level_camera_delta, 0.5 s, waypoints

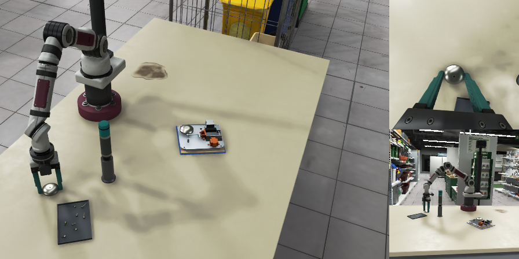R -392 1048 924, 0 100 0, 95 0 32, 51. Camera 1820, 4 64 77, 100 -7 0

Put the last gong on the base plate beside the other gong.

R500479500500500500490
